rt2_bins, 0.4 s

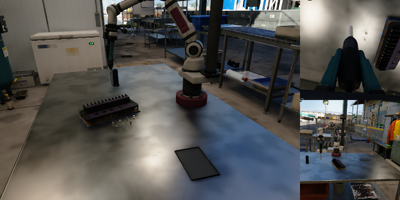R 406 -223 237, 19 3 -98, -26 97 -2, 33. Camera 518 965 480, -25 -88 -40, -96 29 -2

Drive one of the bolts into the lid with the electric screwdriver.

0 138 163 112 129 129 129 255
